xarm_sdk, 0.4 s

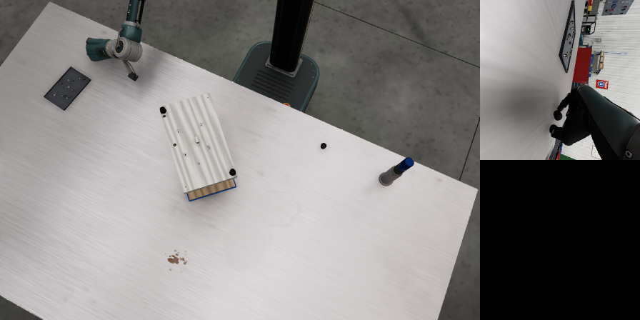R 466 -562 14, -53 -57 -62, 73 -68 1, 19, tips 15 23 124, 15 70 125, 6 43 74, -10 40 66, -21 39 60. Base. Camera 1006 275 1310, -28 -13 -95, -44 90 1
arm.set_servo_cartesian([465.7, -561.7, 14.2, 179.5, 51.4, 46.6])
arm.set_gripper_position(164)
arm.move_thumb(15.5, 23.1, 124.0)
arm.move_index(15.4, 70.0, 125.1)
arm.move_middle(6.5, 43.3, 73.9)
arm.move_ring(-9.9, 40.4, 66.3)
arm.move_little(-21.0, 38.7, 59.9)
base.move(0.0, 0.0, 0.0)

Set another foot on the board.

arm.set_servo_cartesian([465.0, -561.8, 13.3, 179.6, 52.5, 46.8])
arm.set_gripper_position(93)
arm.move_thumb(14.9, 28.0, 124.0)
arm.move_index(14.8, 63.7, 125.2)
arm.move_middle(6.4, 43.3, 73.3)
arm.move_ring(-9.9, 40.6, 65.6)
arm.move_little(-20.8, 38.6, 59.9)
base.move(0.0, -0.2, 0.0)
